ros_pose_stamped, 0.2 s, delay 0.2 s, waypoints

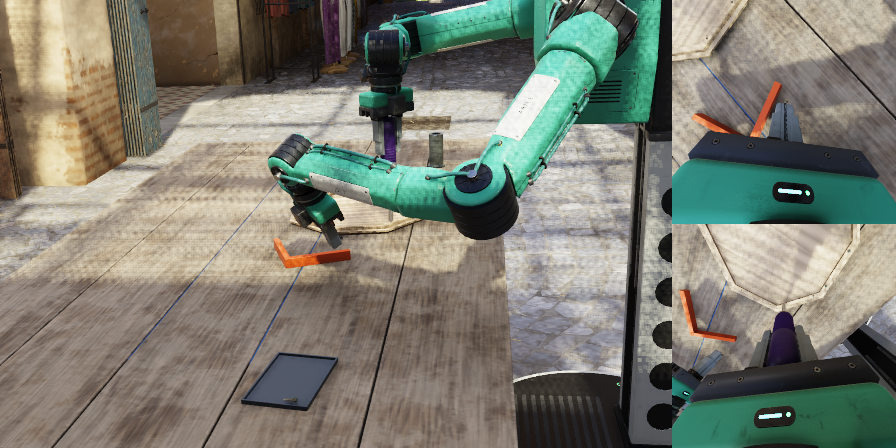R 456 28 185, 0 0 -100, -71 -70 1, 33. L 542 257 57, -23 -43 -87, -62 76 -21, 2. Base. Camera 268 1773 589, 17 -94 -31, -99 -16 -5
right_pose: {position: {x: 0.4560, y: 0.0280, z: 0.1852}, orientation: {x: 0.923, y: -0.384, z: -0.001, w: 0.002}}
right_gripper: {position: 0.0334}
left_pose: {position: {x: 0.5424, y: 0.2569, z: 0.0574}, orientation: {x: 0.302, y: -0.919, z: 0.176, w: 0.181}}
left_gripper: {position: 0.0017}
base: {forward: 0.0000, left: 0.0000, turn_left: 0.000}

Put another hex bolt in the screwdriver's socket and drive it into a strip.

right_pose: {position: {x: 0.4562, y: 0.0274, z: 0.1818}, orientation: {x: 0.923, y: -0.385, z: 0.004, w: 0.002}}
right_gripper: {position: 0.0234}
left_pose: {position: {x: 0.5424, y: 0.1128, z: 0.0644}, orientation: {x: 0.398, y: -0.850, z: 0.212, w: 0.273}}
left_gripper: {position: 0.0000}
base: {forward: -0.0006, left: 0.0007, turn_left: 0.000}
